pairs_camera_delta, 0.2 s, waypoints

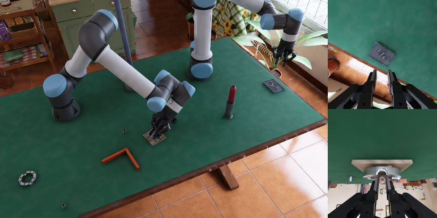R -51 114 1338, -61 78 13, 59 56 -59, 16. L 652 -262 1484, 4 71 71, -80 -40 45, 26. Camera 1825, -4 -71 -71

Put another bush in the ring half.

R: position x=+6 y=-12 z=-5
